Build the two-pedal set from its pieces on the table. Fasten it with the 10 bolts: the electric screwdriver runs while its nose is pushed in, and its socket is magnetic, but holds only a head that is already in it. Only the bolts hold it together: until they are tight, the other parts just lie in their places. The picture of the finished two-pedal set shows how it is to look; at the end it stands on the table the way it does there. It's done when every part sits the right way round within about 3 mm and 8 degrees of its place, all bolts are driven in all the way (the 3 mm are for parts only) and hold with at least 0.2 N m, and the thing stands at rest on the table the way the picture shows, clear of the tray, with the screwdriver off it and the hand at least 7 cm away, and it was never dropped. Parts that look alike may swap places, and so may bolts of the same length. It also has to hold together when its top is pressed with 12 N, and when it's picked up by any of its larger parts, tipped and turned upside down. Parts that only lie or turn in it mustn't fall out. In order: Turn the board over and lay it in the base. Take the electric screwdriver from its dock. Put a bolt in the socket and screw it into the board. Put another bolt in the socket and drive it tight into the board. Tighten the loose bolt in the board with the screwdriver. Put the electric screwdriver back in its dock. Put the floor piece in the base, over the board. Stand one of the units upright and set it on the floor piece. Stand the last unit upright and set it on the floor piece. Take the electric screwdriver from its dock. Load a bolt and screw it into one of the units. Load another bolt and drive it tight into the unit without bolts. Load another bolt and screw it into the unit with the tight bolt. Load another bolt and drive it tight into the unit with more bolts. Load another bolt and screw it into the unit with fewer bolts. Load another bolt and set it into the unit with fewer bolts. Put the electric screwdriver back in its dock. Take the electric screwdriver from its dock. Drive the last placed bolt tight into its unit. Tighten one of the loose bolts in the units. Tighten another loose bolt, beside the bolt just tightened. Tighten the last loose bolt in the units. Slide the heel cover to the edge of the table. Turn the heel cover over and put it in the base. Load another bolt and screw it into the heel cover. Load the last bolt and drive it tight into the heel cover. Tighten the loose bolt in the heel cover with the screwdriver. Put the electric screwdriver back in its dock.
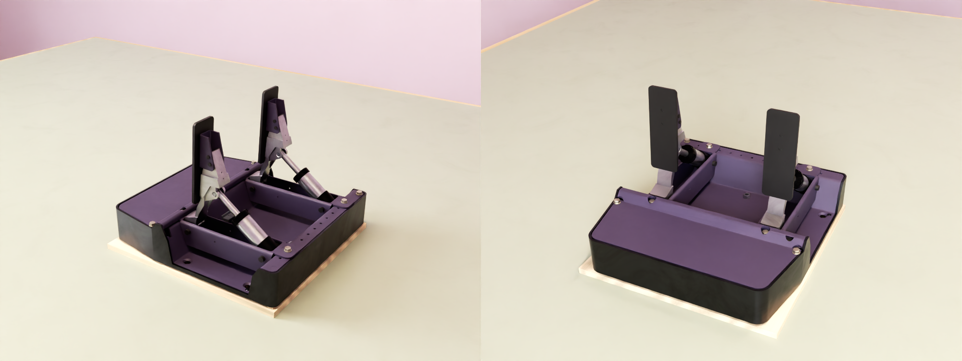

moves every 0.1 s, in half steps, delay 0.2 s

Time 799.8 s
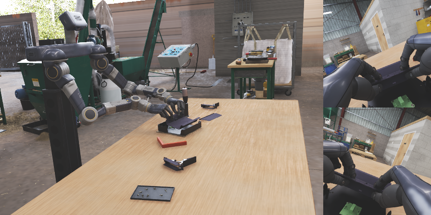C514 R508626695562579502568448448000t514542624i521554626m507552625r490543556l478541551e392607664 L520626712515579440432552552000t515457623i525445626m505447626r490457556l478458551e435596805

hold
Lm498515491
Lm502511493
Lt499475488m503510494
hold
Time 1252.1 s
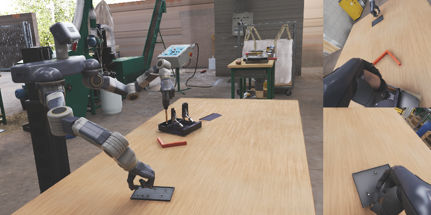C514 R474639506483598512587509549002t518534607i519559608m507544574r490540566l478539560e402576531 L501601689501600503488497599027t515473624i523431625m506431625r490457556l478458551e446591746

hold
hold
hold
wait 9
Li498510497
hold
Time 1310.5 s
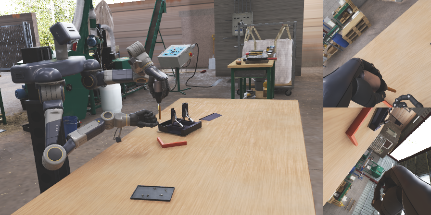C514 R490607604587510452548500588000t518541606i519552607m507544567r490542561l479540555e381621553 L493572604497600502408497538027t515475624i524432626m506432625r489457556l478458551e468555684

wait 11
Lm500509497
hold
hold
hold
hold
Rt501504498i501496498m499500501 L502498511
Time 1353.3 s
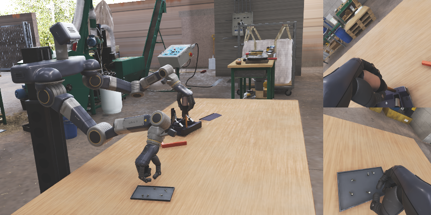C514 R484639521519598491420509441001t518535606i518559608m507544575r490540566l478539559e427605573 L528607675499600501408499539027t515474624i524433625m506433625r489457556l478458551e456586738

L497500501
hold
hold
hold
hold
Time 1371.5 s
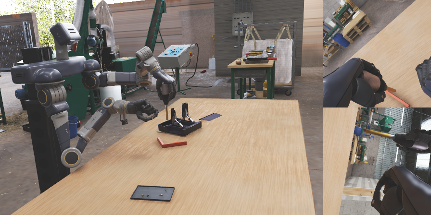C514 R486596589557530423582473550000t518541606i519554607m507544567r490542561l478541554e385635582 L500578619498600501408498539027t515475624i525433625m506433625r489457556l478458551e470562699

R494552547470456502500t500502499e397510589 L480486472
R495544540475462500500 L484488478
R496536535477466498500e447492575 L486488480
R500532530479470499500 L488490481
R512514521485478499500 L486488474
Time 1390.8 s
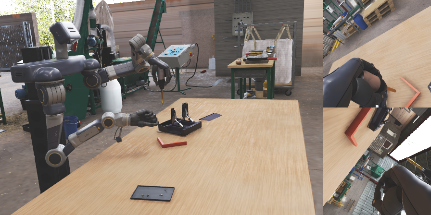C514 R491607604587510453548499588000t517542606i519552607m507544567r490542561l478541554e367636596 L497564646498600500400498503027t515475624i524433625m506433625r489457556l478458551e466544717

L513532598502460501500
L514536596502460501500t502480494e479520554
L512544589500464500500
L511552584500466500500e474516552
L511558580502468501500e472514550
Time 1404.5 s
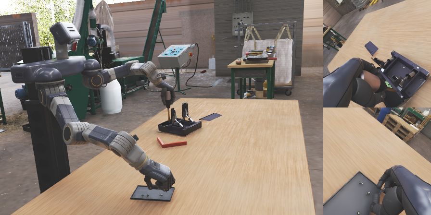C514 R493639503499598519600501500005t517532606i518562608m506543574r490540566l479539560e411593543 L504601693498600499420498441027t515475624i524433625m506433625r489457556l478458551e451553750

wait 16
Lt502479494
hold
hold
hold
hold
hold
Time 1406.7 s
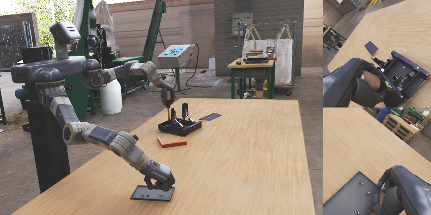C514 R493639503499598519600501500005t517532606i518562608m506543574r490540566l479539560e411593543 L504601693498600499420498441027t515475624i524433625m506433625r489457556l478458551e451553750

hold
hold
hold
hold
hold
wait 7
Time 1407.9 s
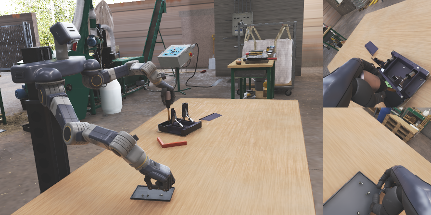C514 R493639503499598519600501500005t517532606i518562608m506543574r490540566l479539560e411593543 L504601693498600499420498441027t515475624i524433625m506433625r489457556l478458551e451553750

hold
hold
hold
hold
hold
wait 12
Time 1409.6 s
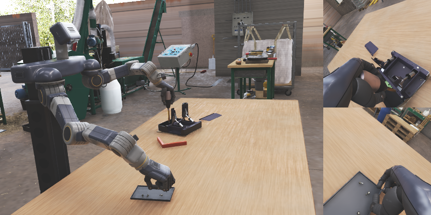C514 R493639503499598519600501500005t517532606i518562608m506543574r490540566l479539560e411593543 L504601693498600499420498441027t515475624i524433625m506433625r489457556l478458551e451553750

hold
hold
hold
hold
hold
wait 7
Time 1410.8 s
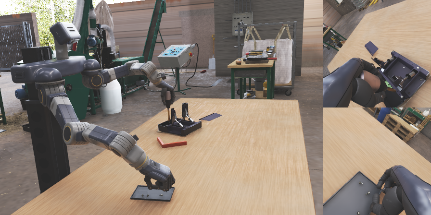C514 R493639503499598519600501500005t517532606i518562608m506543574r490540566l479539560e411593543 L504601693498600499420498441027t515475624i524433625m506433625r489457556l478458551e451553750

hold
hold
hold
hold
hold
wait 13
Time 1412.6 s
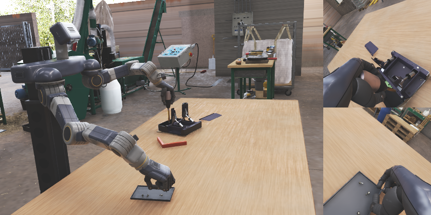C514 R493639503499598519600501500005t517532606i518562608m506543574r490540566l479539560e411593543 L504601693498600499420498441027t515475624i524433625m506433625r489457556l478458551e451553750

hold
hold
hold
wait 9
L497498501
L497504501
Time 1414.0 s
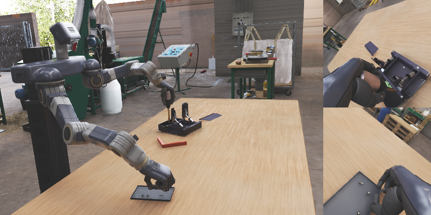C514 R493639503499598519600501500005t517532606i518562608m506543574r490540566l479539560e411593543 L504601693498600499420498441027t515475624i524433625m506433625r489457556l478458551e451553750

L497510501501498498500
L497510501
L498508499500500500500
L498506499
L498504499
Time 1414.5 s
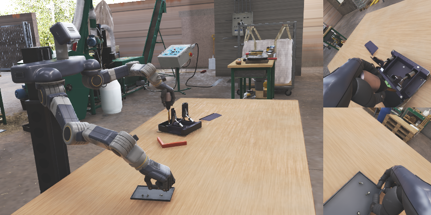C514 R493639503499598519600501500005t517532606i518562608m506543574r490540566l479539560e411593543 L504604693499600499420498440027t515475624i524433625m506433625r489457556l478458551e451554750

L497502501
L497500501
L497500501i498510498
L499502502
hold
Lm500508497
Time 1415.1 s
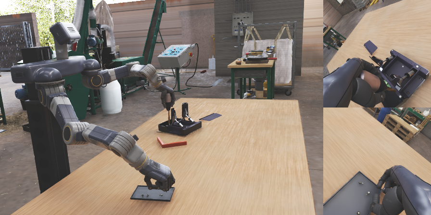C514 R493638502499598519600501500005t517532606i518562608m506543574r490540566l479539560e411593543 L504605693499600499420498440027t515475624i524433625m506433625r489457556l478458551e451555750

hold
hold
hold
hold
hold
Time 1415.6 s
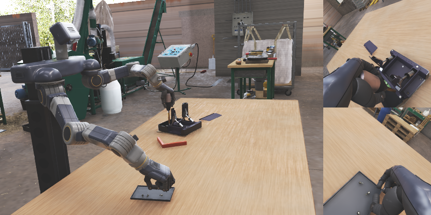C514 R493639502499598519600501500005t517532606i518562608m506543574r490540566l479539560e411593543 L504605693499600499420498440027t515475624i524433626m506433625r489457556l478458551e451555750

hold
hold
hold
hold
hold
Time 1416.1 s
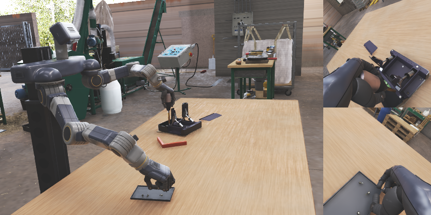C514 R493639502499598519600501500005t517532606i518562608m506543574r490540566l479539560e411593543 L504605693499600499420498440027t515475624i524433626m506433625r489457556l478458551e451555750

hold
Li499510497
hold
hold
hold
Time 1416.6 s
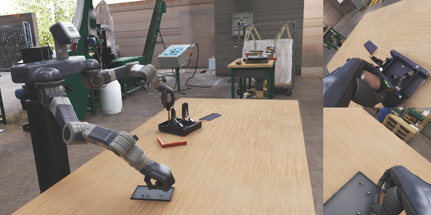C514 R493638502499598519600501500005t517532606i518562608m506543574r490540566l479539560e411593543 L504605693499600499420498440027t515475624i524433626m506433625r489457556l478458551e451555750

hold
L499500504
hold
L499500504
L499498504
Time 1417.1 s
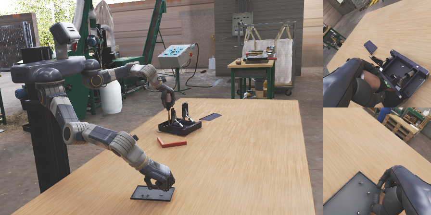C514 R493639502499598519600501500005t517532606i518562608m506543574r490540566l479539560e411593543 L504605693498600499420498440027t515475624i524433626m506433625r489457556l478458551e451555750

L498496506
hold
L499496504
hold
hold
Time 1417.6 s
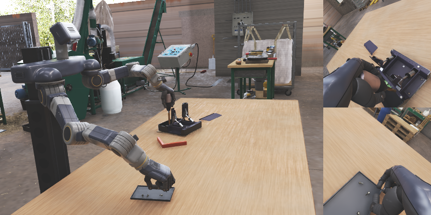C514 R493638502499598519600501500005t517532606i518562608m506543574r490540566l479539560e411593543 L504605694499600499420498440027t515475624i524433626m506433625r489457556l478458551e451556751

L498496499
L497496497
L495498496
hold
hold
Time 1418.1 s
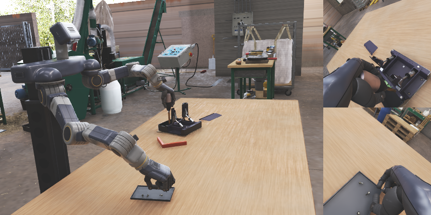C514 R493638503499598519600501500005t517532606i518562608m506543574r490540566l479539560e411593543 L504605693499600499420498440027t515475624i524433626m506433625r489457556l478458551e451556750

L497498501
hold
hold
hold
hold
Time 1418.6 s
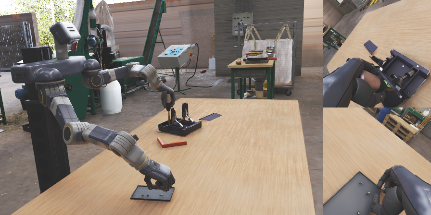C514 R493638503499598519600501500005t517532606i518562608m506543574r490540566l479539560e411593543 L504606693499600499420498440027t515475624i524433626m506433625r489457556l478458551e451556750

hold
hold
hold
hold
hold
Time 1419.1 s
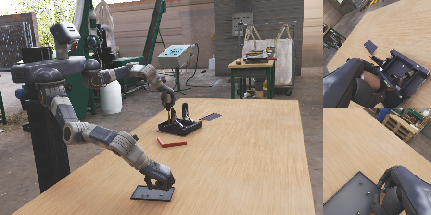C514 R493638503499598519600501500005t517532606i518562608m506543574r490540566l479539560e411593543 L504606693499600499420498440027t515475624i524433626m506433625r489457556l478458551e451556750

hold
hold
Lt503479494
hold
hold
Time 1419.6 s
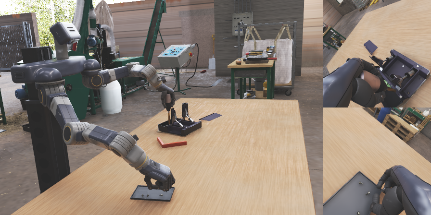C514 R493638503499598519600501500005t517532606i518562608m506543574r490540566l479539560e411593543 L504606693499600499420498440027t515475624i524433626m506433625r489457556l478458551e451556750

hold
Lt502479494
L497498501
hold
L497500501
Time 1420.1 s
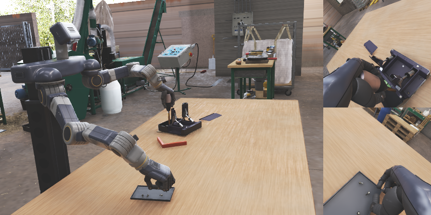C514 R493639503499598519600501500005t517532606i518562608m506543574r490540566l479539560e411593543 L504606693499600499420498440027t515475624i524433626m506433625r489457556l478458551e451556750

L497500501
L497500501
L499500502
hold
L497500503
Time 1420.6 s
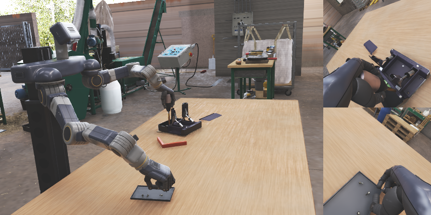C514 R493638502499598519600501500005t517532606i518562608m506543574r490540566l479539560e411593543 L504606693499600499420498440027t515475624i524433626m506433625r489457556l478458551e451556750

hold
hold
hold
hold
Li498510497
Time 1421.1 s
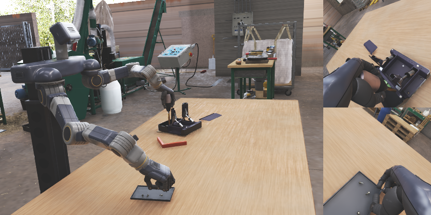C514 R493639502499598519600501500005t517532606i518562608m506543574r490540566l479539560e411593543 L504606694499600499420498440027t515475624i524433626m506433625r489457556l478458551e451556751

hold
hold
hold
L499500502
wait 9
Lt501479494
hold
hold
hold
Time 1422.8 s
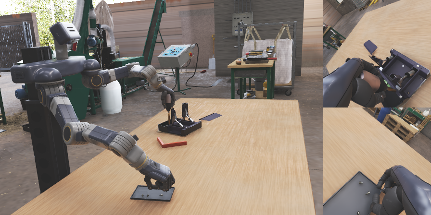C514 R493639502499598519600501500005t517532606i518562608m506543574r490540566l479539560e411593543 L504606694499600499420498440027t515475624i524433625m506433625r489457556l478458551e451556751

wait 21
Lt502479494
hold
hold
hold
hold
hold
hold
hold
hold
hold
hold
Lm500507498
hold
hold
hold
hold
hold
hold
hold
hold
hold
hold
hold
hold
hold
hold
hold
Lm500508497
hold
hold
hold
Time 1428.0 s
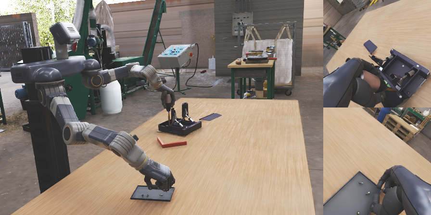C514 R493639502499598519600501500005t517532606i518562608m506543574r490540566l479539560e411593543 L504606694499600499420498440027t515475624i524433625m506433625r489457556l478458551e451556751

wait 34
Lt502476492i498511497m500509497
Lt504465486i497517494m500515494l500500501
L497502501t504463485i497518494m499516494
L497504501t504462484i497520494m499517494
L497506501l501500500
L499508502m500517493
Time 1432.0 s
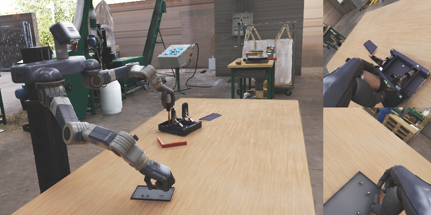C514 R493638502499598519600501500005t517532606i518562608m506543574r490540566l479539560e411593543 L504606693499600499420498440026t515474624i524434625m506433625r489457556l478458551e451556751

L499508502
L497508501i497519493e503498497
L497510501
hold
L497510501
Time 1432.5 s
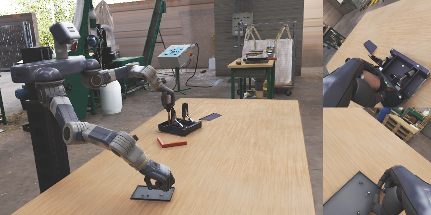C514 R493638502499598519600501500005t517532606i518562608m506543574r490540566l479539560e412593543 L504607693499600499420498440026t515475624i524434626m506434625r489457556l478458551e451556751

L497510501
R499498502 L497512501
L497512501
L497514501
hold
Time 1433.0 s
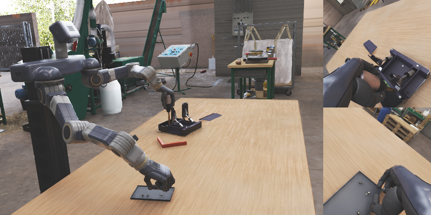C514 R493639502499598519600501500005t517532606i518562608m506543574r490540566l479539560e412592543 L504608693499600499420499440025t515475624i524434626m506434625r489457556l478458551e451556750

L497514501
hold
hold
hold
hold
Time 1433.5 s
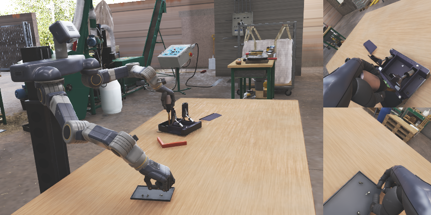C514 R493639502499598519600501500005t517532606i518562608m506543574r490540566l479539560e412592543 L504608693499600499420499440025t514475624i524434625m506434625r489457556l478458551e451557750

hold
hold
hold
hold
hold
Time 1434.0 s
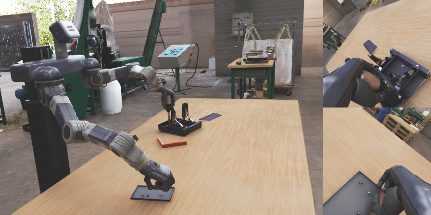C514 R493639502499598519600501500005t517532606i518562608m506543574r490540566l479539560e412592543 L504608693499600499420499440025t514475624i524434625m506434625r489457556l478458551e451557750

hold
hold
hold
hold
hold
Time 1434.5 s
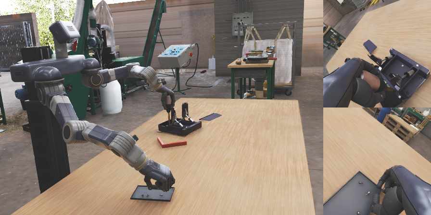C514 R493639502499598519600501500005t517532606i518562608m506543574r490540566l479539560e412592543 L504608693499600499420499440025t515475624i524434625m506434625r489457556l478458551e451557750

hold
hold
hold
hold
Li498520493m500514494
